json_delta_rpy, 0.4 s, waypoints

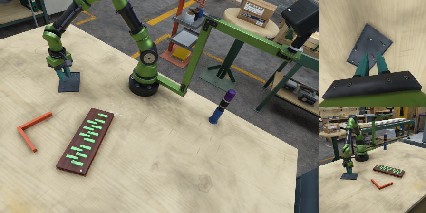R 260 -305 807, 0 1 -100, 100 0 0, 25. Camera 654 378 1460, -62 -24 -74, -53 83 18

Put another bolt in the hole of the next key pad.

{"arm": {"position": {"x": -1.2, "y": -1.9, "z": -4.5}, "rotation": {"roll": -0.8, "pitch": -0.1, "yaw": -1.1}, "grip": 0.11}}
